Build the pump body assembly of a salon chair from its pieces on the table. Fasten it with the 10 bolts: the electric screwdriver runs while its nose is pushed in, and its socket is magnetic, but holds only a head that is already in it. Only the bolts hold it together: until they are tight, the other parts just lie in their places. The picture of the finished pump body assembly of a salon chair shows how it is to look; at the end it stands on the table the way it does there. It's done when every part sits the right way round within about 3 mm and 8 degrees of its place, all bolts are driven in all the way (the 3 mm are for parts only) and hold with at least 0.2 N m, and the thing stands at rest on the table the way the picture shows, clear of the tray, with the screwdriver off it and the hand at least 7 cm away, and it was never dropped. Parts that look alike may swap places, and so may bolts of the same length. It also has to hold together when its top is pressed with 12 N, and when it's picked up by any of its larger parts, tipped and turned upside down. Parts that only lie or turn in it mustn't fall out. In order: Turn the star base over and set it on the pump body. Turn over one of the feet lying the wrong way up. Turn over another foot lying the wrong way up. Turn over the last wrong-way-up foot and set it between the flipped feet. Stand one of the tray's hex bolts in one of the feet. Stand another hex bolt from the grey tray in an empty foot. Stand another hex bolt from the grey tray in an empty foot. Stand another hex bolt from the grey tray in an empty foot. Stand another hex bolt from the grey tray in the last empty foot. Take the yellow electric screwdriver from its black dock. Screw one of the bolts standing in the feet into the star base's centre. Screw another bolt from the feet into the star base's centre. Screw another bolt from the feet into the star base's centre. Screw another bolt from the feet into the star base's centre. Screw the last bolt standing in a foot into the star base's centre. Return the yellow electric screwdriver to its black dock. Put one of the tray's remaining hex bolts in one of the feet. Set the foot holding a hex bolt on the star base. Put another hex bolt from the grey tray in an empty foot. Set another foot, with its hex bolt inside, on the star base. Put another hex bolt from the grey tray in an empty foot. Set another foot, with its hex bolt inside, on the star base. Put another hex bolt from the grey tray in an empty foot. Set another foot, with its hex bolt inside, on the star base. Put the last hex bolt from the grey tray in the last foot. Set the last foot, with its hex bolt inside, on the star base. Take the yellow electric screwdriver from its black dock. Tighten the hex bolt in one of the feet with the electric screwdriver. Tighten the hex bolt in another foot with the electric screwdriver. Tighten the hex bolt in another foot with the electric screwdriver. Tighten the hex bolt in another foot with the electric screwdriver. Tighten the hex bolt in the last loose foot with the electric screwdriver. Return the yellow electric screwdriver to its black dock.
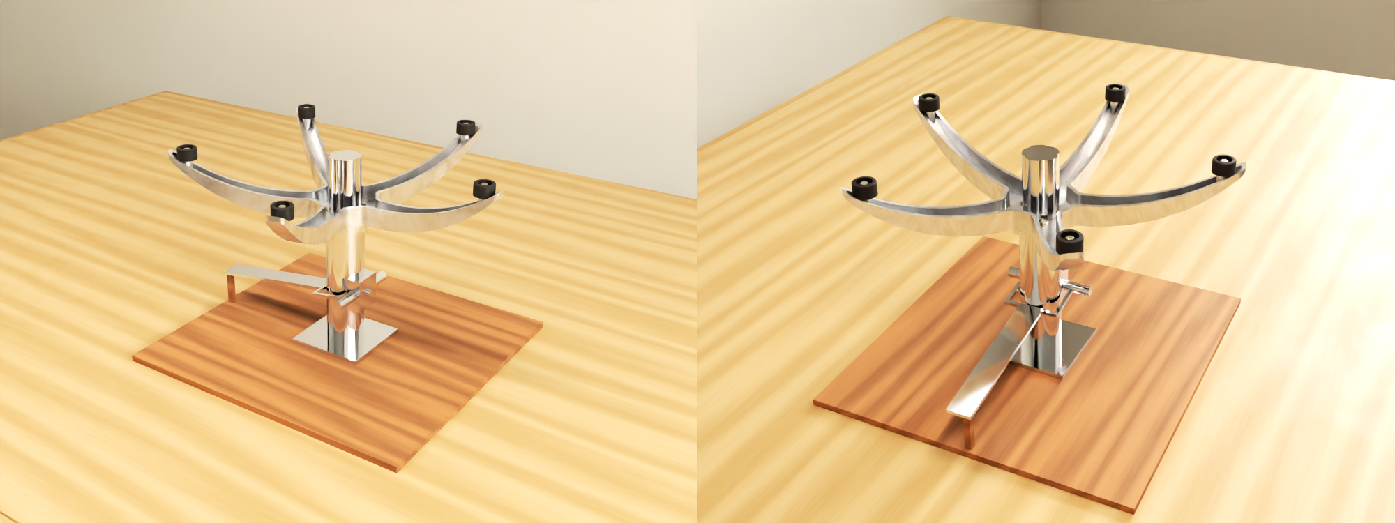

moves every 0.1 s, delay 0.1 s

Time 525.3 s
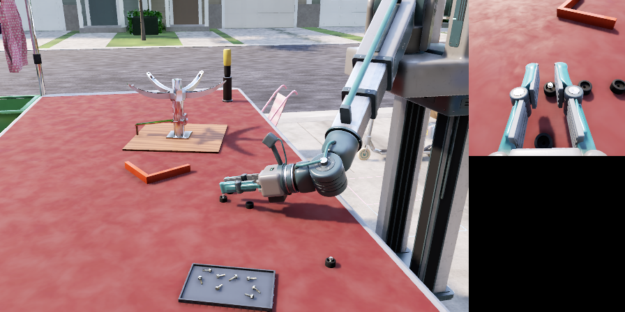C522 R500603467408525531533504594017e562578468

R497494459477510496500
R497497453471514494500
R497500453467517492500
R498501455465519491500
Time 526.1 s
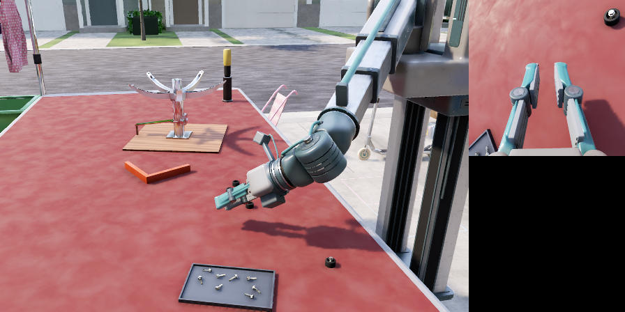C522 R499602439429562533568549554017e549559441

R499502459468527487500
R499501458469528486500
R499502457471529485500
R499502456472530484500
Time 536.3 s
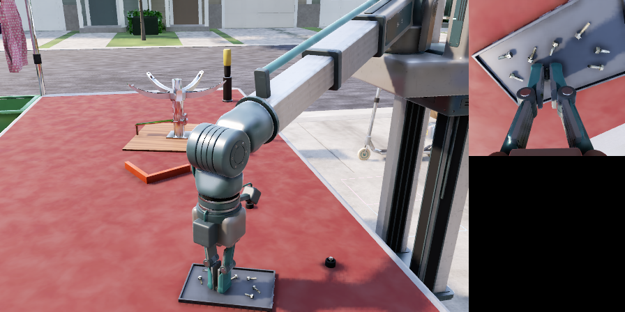C522 R496610391499600500583500445006e510550411

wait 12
R500499501
R501492506500501500500
R503485514500504500500
R506482529500509500500
R509484543500514500500
R512488555500520499500
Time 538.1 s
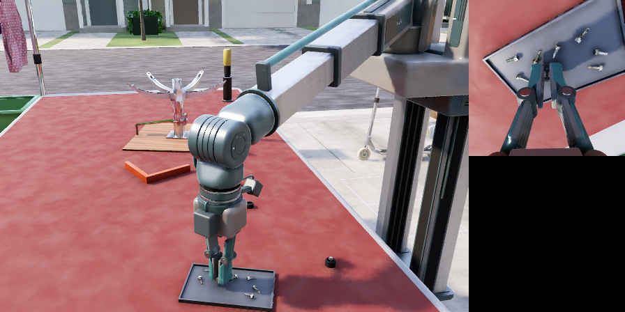C522 R497606394499600500581500442006e511547414

R514491562500524499500
R515492564500528500500
R515495564501531500500
R515497562501533500500
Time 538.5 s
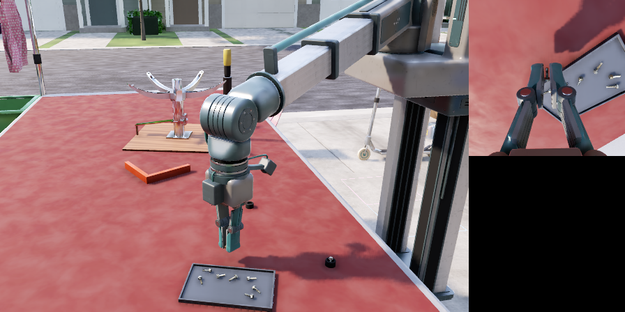C522 R500603413500600500565500424006e515543432

R515499561501534500500
R515500561500535500500
R516500561500535500500
R515500561500534500500
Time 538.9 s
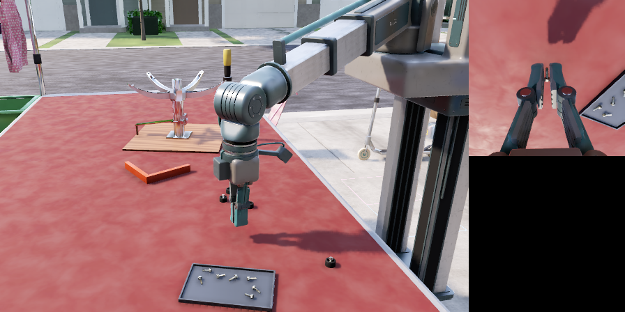C522 R505602432500600500533500406006e521542451

R515501560500533500500
R514504559500532500500
R514507558500529500500
R513509555501525500500
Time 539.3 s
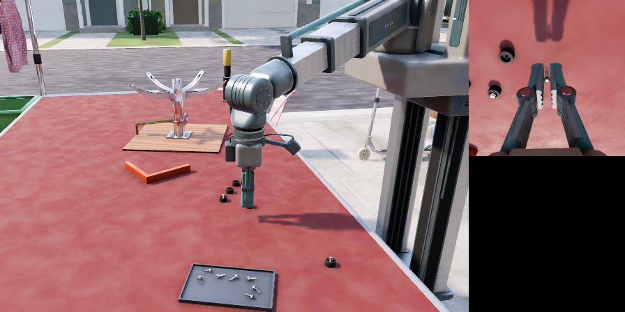C522 R509603451500600499497499400006e526542469

R511509551501521500500
R509509544501516500500
R508511537500512500500
R506512525
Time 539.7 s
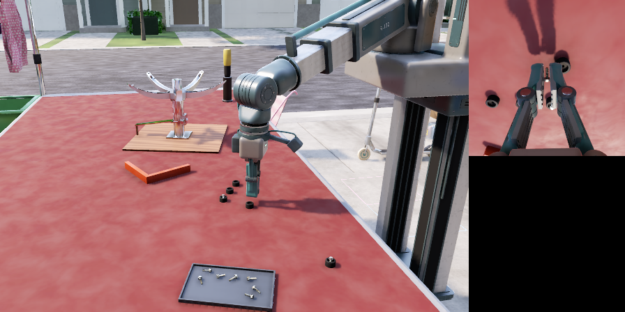C522 R513606470500600500470500405006e531545487

R504512515500504500500
R502509506
hold
R500502501
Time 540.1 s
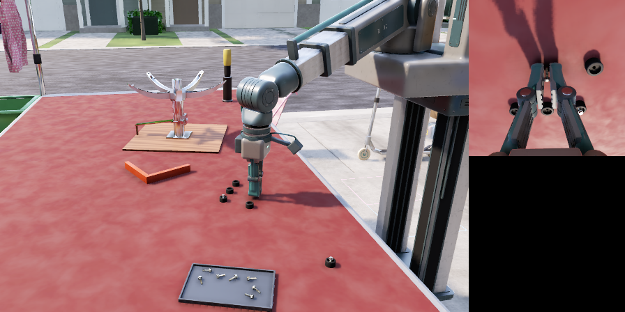C522 R514609475500600500465500406006e532547491

hold
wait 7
R500501500
R500502499
R500503499
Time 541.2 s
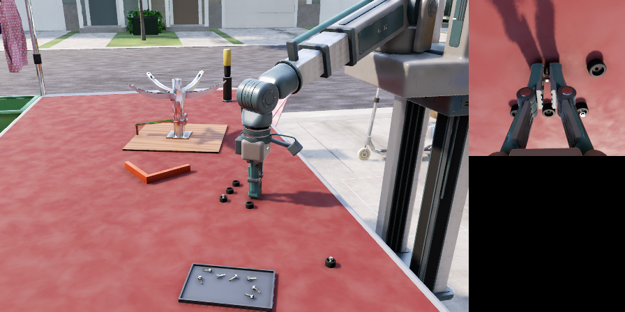C522 R514610475500600500465500406006e532547491

hold
R500502500
R500502500
R500503500
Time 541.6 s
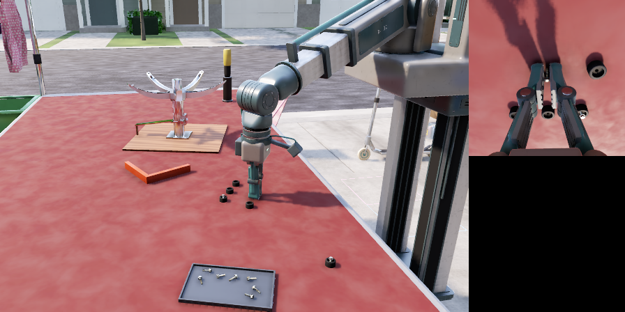C522 R514610475500600500465500406006e532548491

R500500500
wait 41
R500500500500500500514
R500500500500500500506
hold
hold
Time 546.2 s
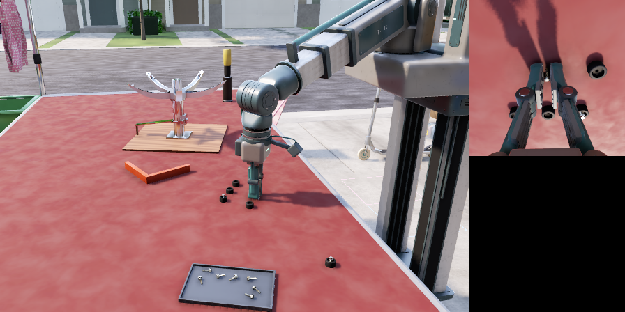C522 R514610475500600500465500406014e532548491

R500499500
R499496500
R499493500500496500500
R499492501500485500500
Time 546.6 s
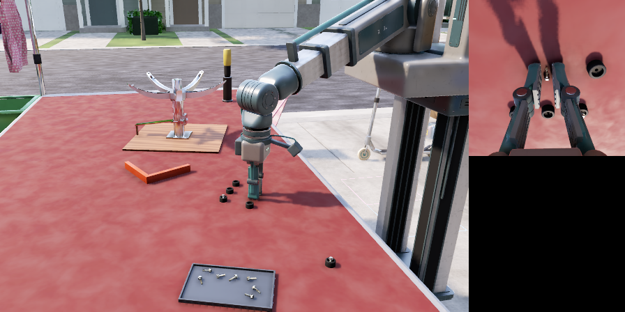C522 R514610475500600500465500406012e532548491

R499493501500473500500
R499496501500464500500
R499498501500459500500
R499499501500457499500
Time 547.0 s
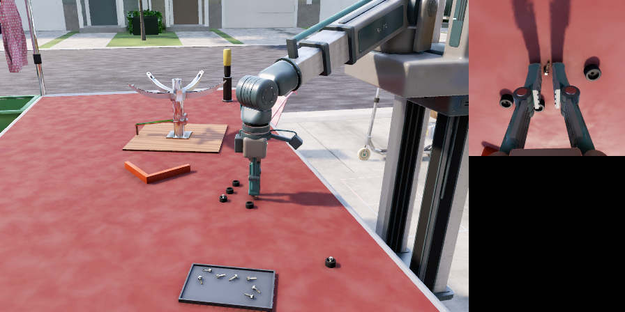C522 R514608475500600500498500400012e532546491

R499499502500456499500
R498500501500455500500
R498500501500455500500
R498500501500455500500
